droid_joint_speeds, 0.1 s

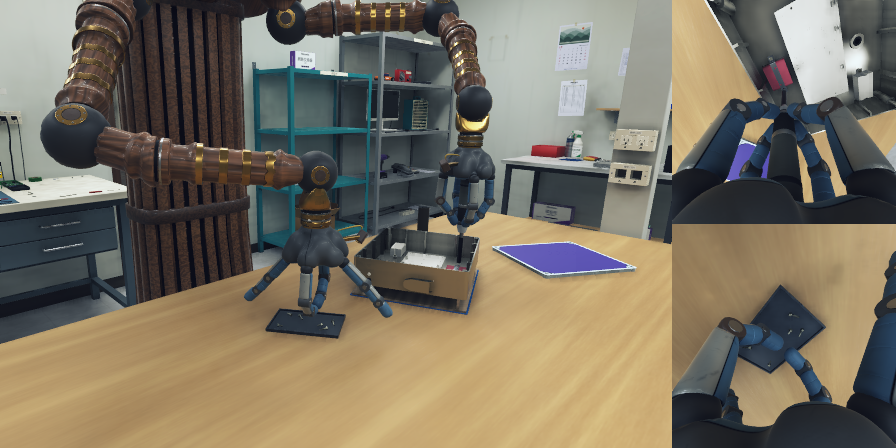R joints 45 49 -102 96 48 -85 118, 595 -118 795, 0 -1 -100, 50 -87 1, 10, tips 0 -15 163, 146 0 157, 0 15 163, -144 0 160. L joints 45 96 -126 96 92 -54 94, 672 316 930, -1 0 -100, -70 -71 1, 22, tips 0 20 178, 20 -2 177, -4 -22 177, -22 3 177. Torso joints 465. Base. Camera 1220 -706 1198, -67 70 -25, 72 70 1

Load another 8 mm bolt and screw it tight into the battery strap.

[0.00, 0.00, 0.00, 0.00, 0.00, 0.00, 0.00, 0.95, 0.000, 0.000, 0.000, 0.000, 0.000, 0.000, 0.000, 0.000, 0.000, 0.000, 0.000, 0.000, -0.04, 0.00, -0.05, 0.01, -0.11, 0.03, 0.11, 0.96, 0.000, 0.000, 0.000, 0.000, 0.000, 0.000, 0.000, 0.000, 0.000, 0.000, 0.000, 0.000, 0.000, 0.000, 0.000, 0.00]
